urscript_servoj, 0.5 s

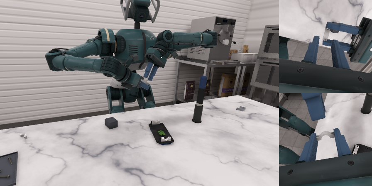R joints 66 56 -71 100 -45 72 -78, 403 -120 176, -30 82 -50, 94 34 0, 34. L joints 99 19 -91 111 -93 61 115, 391 -88 217, 17 -47 -87, 29 -82 50, 26. Torso joints 336. Base. Camera 1050 -436 373, -86 40 -31, 41 91 4
servoj([1.1487, 0.9717, -1.2364, 1.7376, -0.7913, 1.2560, -1.3550]) # right
rq_move(176) # right
servoj([1.7343, 0.3280, -1.5833, 1.9333, -1.6225, 1.0717, 2.0019]) # left
rq_move(194) # left
set_torso([0.336])
set_base([0.000, 0.000, 0.0000])

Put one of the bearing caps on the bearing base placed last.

servoj([1.1386, 0.9693, -1.2411, 1.7318, -0.7952, 1.2515, -1.3676]) # right
rq_move(254) # right
servoj([1.6840, 0.2850, -1.6317, 1.8899, -1.6888, 1.0197, 2.0100]) # left
set_torso([0.342])
